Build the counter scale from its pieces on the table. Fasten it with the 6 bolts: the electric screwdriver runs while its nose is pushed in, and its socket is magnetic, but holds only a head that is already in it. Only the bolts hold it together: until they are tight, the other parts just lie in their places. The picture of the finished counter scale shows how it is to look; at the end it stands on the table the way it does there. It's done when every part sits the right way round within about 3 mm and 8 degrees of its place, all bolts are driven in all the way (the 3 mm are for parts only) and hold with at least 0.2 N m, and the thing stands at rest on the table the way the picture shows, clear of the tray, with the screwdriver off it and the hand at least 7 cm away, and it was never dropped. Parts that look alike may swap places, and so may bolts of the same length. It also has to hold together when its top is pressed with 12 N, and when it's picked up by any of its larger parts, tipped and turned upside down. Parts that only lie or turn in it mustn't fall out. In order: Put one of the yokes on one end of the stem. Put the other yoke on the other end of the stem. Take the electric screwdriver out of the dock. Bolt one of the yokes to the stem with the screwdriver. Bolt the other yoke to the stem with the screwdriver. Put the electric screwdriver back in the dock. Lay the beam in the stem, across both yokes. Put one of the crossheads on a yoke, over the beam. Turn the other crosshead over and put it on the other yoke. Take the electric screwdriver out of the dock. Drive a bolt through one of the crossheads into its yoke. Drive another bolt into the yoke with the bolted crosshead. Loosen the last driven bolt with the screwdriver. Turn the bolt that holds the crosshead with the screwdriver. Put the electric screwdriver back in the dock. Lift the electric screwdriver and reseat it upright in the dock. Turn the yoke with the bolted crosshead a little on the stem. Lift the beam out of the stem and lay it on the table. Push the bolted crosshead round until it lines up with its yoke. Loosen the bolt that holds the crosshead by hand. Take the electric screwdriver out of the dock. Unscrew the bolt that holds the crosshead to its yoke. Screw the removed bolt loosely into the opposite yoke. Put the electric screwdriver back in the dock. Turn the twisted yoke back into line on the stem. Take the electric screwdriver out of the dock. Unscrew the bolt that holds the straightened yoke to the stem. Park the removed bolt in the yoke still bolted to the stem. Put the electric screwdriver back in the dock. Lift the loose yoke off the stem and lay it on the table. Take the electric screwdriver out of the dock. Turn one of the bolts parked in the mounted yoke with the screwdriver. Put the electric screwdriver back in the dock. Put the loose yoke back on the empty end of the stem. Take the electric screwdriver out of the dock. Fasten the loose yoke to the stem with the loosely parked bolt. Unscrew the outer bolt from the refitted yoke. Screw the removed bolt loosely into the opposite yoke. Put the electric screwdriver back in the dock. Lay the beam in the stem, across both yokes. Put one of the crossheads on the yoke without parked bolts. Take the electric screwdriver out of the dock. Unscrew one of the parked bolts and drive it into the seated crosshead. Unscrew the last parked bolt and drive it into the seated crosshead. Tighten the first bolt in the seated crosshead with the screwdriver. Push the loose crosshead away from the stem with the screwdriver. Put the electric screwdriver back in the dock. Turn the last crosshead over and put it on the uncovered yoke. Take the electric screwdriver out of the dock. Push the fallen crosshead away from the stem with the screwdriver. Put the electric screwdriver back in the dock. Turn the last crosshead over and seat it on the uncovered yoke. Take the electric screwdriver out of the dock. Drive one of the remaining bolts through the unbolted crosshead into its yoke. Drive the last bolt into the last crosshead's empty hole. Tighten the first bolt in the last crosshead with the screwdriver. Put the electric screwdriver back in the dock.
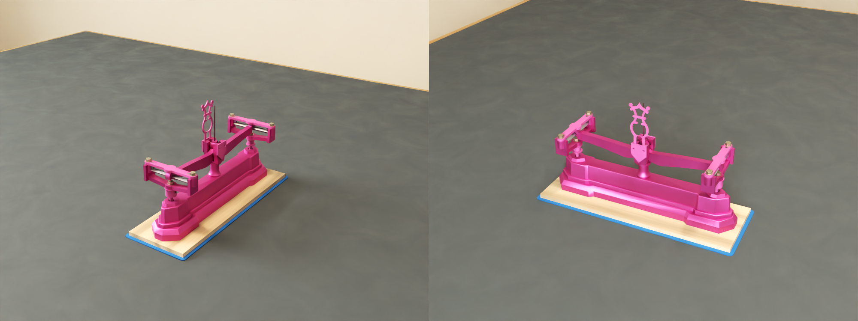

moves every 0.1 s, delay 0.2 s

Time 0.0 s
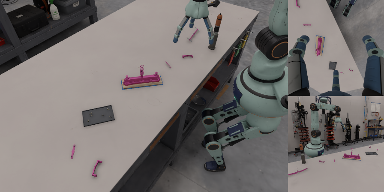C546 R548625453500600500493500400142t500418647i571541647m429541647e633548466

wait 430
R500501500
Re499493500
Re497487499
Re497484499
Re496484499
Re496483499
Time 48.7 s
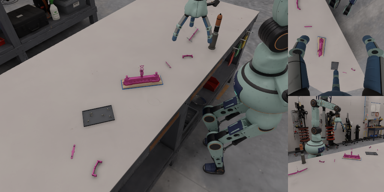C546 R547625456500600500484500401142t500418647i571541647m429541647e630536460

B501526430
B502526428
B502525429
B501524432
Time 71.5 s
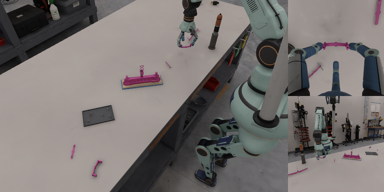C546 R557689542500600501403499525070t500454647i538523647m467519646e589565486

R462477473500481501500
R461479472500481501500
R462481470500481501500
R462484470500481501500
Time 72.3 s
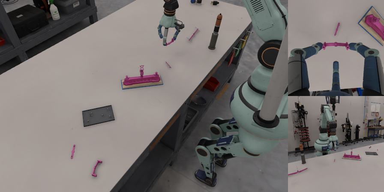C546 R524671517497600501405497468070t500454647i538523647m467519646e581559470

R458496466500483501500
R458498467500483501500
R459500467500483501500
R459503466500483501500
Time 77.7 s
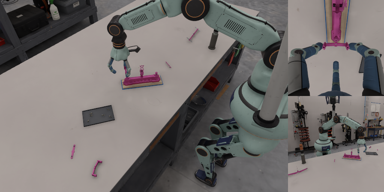C546 R468689470500600499470500405070t500454647i538523647m467519646e547593454

R501507499
R501505499
hold
R500501500
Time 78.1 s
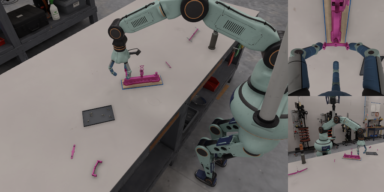C546 R468692470500600499470500405070t500454647i538523647m467519646e546595454

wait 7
R500501500
R500502501
R500503501
hold
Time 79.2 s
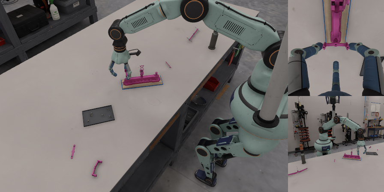C546 R468693470500600499470500405070t500454647i538523647m467519646e546595454

R500502500
hold
hold
hold
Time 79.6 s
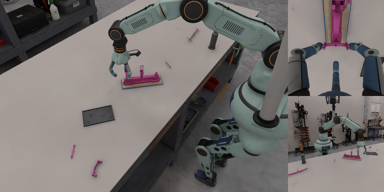C546 R468694470500600499470500405070t500454647i539523647m467519646e546595454

hold
hold
Ri496493499
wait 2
Rt500504500i497495500
R500501500t500501500i499498500
Rt500499500i501501500m499501500
Rt500497500i503502500m497502500
Rt500495500i504502500m495503500
Rt500495500i504502500m491505501
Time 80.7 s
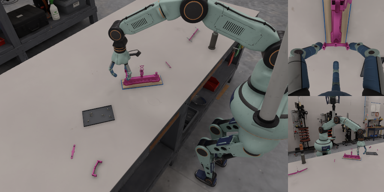C546 R468694470501600499470500405073t500452647i540524647m466519646e546596454

Rt500499500i502500500
Ri501500500m494503500
hold
hold
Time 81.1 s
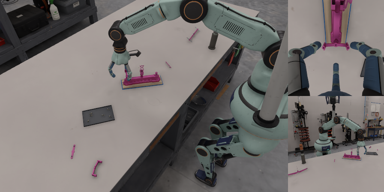C546 R468694470500600499470500405084t500449647i543525647m458524647e546595454

hold
R500498500
R500496500
R500493500
R500490500
R500487500
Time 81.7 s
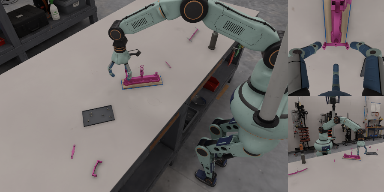C546 R468693470500600499470500405084t500449647i543525647m457525646e546595454

R499485500
R500485500
R500487500
R500490500
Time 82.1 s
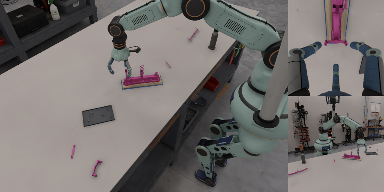C546 R468687470500600499470500405084t500449647i543525647m457525646e547592454

R500494500
R500497500
hold
hold
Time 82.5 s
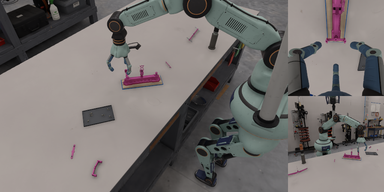C546 R468683470500600499470500405084t500449647i543525647m457525646e548590454

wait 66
R501499498500501500500t500505500i496497500m505498500
R502496494500503500500
R502493487501506500500t500512500i490494500m511494500
R503492477501509500500t500503499i497498499m503498500
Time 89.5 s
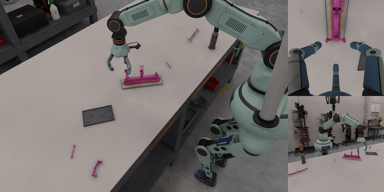C546 R468683470500600499469500405082t500451647i543525647m457524646e548590454

R505491467500510500500t500511497i486492497m513492497
R506491457500509500500t500522493i473485490m526485490
R506493450500507500500t500532488i463479481m537479481
R505495447499505499500t500527490i469483483m531482483
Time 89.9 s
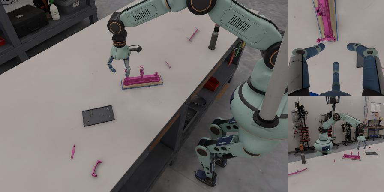C546 R470679458500600500456500410054t500463645i530517645m470517645e551582446

R505496447499503499500t500486507i518510509m482510509
R506498449499503500500t500478510i523515513m477515513
R507501448499503500500t500480507i522514510m478514510
R508503448499503499500t500494501
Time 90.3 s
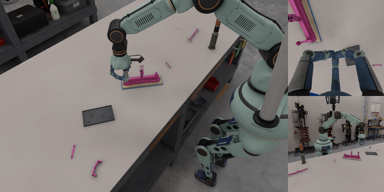C546 R473677435501600500450500414019t500479643i514507641m486507641e552578436

R508504448499503500500
R507506449499505500500m499501500
R505507452500507500500t500499500
R504509459500509501500
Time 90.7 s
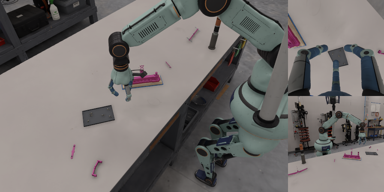C546 R477678412500600500445500416051t500467646i529517647m471517647e553577426

R504510469499509501500
R502508480499508501500
R500505489500506500500
R500503496
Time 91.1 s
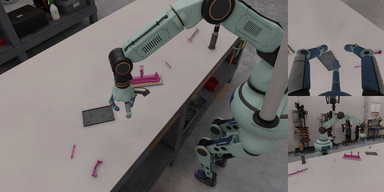C546 R479682396500600500435499424052t500466647i529517647m471517647e552579419

hold
hold
hold
hold
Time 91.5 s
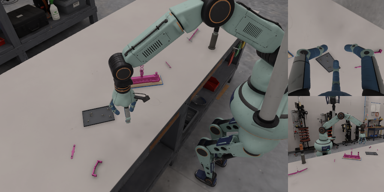C546 R479683394500600500432500427052t500466647i529517647m471517647e552580418

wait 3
B500502500
B500505500
B500506500
B500504500
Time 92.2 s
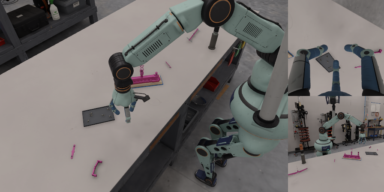C546 R478683394500600500432500427052t500466647i529517647m471517647e551580417

hold
hold
hold
hold
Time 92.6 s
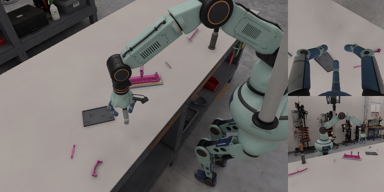C546 R477683392500600500432500427052t500466647i529517647m471517647e551580416

hold
hold
hold
hold
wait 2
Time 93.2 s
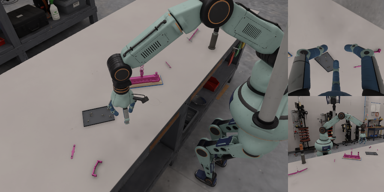C546 R477683392500600500432500427052t500466647i529517647m471517647e551580416

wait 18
B496500500
B488500500
B481500500
B483500500
hold
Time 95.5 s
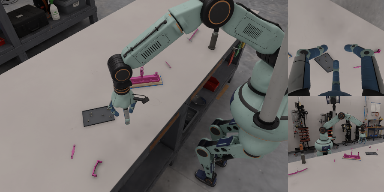C546 R480684391500600500432500427052t500466647i529517647m471517647e554580414

hold
hold
hold
hold
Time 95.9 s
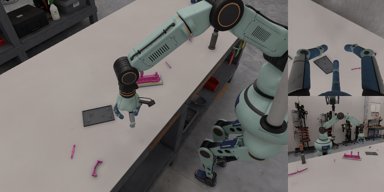C546 R482683389500600500432500427052t500466647i529517647m471517647e556580412

hold
hold
hold
hold
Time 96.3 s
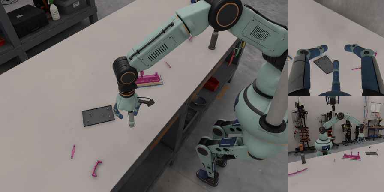C546 R483683389500600500432500427052t500466647i529517647m471517647e556580412

hold
hold
hold
hold
hold
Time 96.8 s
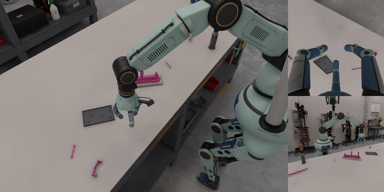C546 R483683389500600500432500427052t500466647i529517647m471517647e556580412

B500502500
B500507500
B500512500
B500517500
B500522501
B500526501
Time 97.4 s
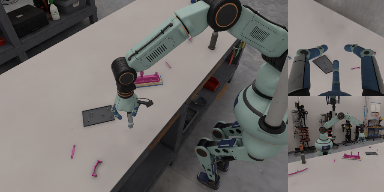C546 R481683387500600500432500427052t500466647i529517647m471517647e554580410

B500529501
B501531500
B501534500
B500536501
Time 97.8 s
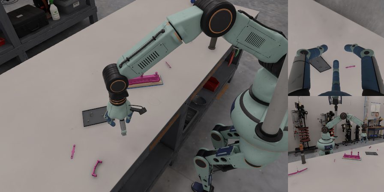C546 R474683376500600500432500427052t500466647i529517647m471517647e546580399

B500536501
B500536501
B500535501
B500534500
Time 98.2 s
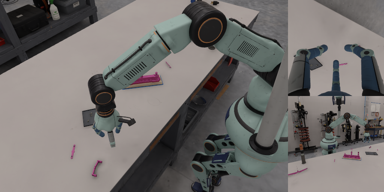C546 R464683363500600500432500426052t500466647i529517647m471517647e536580386

B500531500
B500528501
B500524501
B500520500
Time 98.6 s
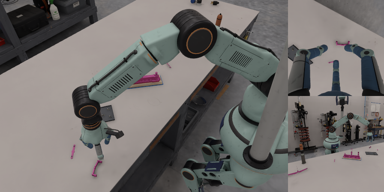C546 R455683351500600500432500426052t500466647i529517647m471517647e528580374

B500516500
B500512500
B500507500
hold
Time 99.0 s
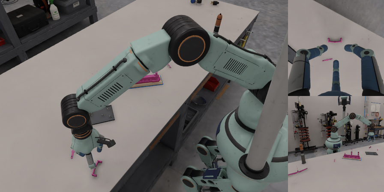C546 R451683344500600500433500426052t500466647i529517647m471517647e523580368

hold
hold
hold
hold
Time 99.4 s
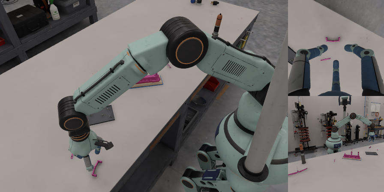C546 R450683343500600500432500426052t500466647i529517647m471517647e523580368

hold
hold
hold
hold
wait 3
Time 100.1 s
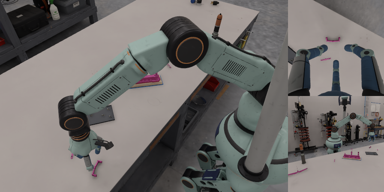C546 R450683343500600500432500426052t500466647i529517647m471517647e523580368

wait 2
R499502501
R498506502
R496512504
R494519506
R492523507
R492524507
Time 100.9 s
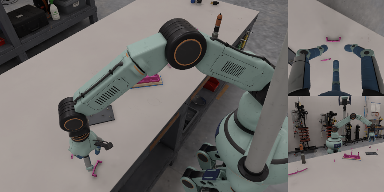C546 R449687345500600500432500426052t500466647i529517647m471517647e521584368

R494521507500501501500
R495515505
R497508503
R499504501
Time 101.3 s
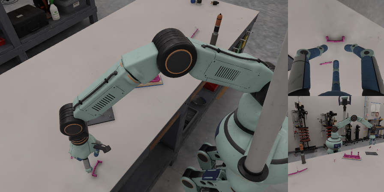C546 R446697348499600500432499427052t500466647i529517647m471517647e517590369

hold
hold
hold
hold
hold
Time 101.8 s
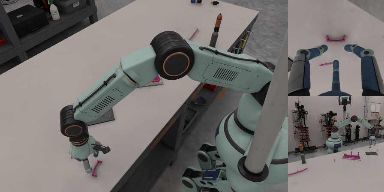C546 R445698348499600500432499427052t500466647i529517647m471517647e517591369

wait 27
R501501500
R504505499
R508509497
R513515496
R516518497500499500500
R514517497
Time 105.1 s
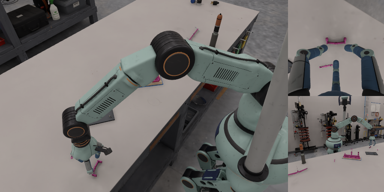C546 R447701347499600500432499427052t500466647i529517647m471517647e517590368

R510514498
R504511499
R499507500
R496503501
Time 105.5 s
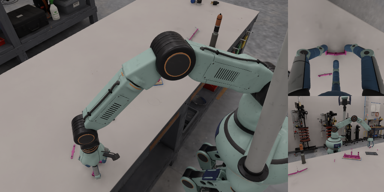C546 R453708346499600500433499426052t500466647i529517647m471517647e517590368

R495500502
R494498502
R492497502
R491496502
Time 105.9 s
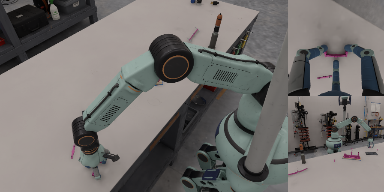C546 R451709347499600500433499426052t500466647i530517647m471517647e516593368

R491495502
R491494502
R490494502
R490494502
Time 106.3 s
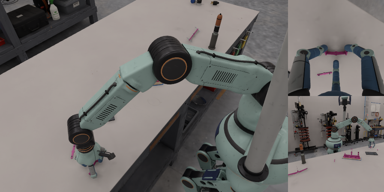C546 R448708347499600500433499426052t500466647i530517647m471517647e516594368

R491493502t500498500i501501500m498501500
R494491501
R499489500t500492500i507504500m493504500
R505488499t500490500i508505500m492505500
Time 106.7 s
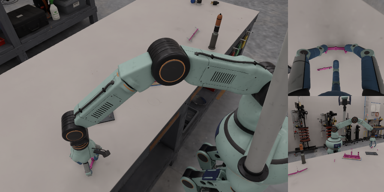C546 R443704348499600500432499426054t500465647i530517647m470517647e515595368

R508488498t500493500i506503500m494503500
R508491498t500491500i508505500m492505500
R506494498
hold
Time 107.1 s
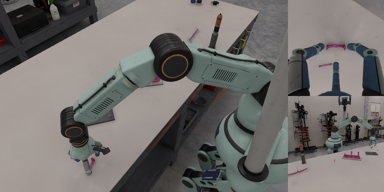C546 R445700348499600500433499426070t500456647i537521647m463521647e517591369

R501500500m498501500
hold
hold
hold
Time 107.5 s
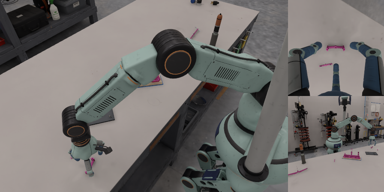C546 R447698347499600500433499426083t500450647i543525647m457525647e518589369

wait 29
R497502501
R494505502
R489510503
R485513504
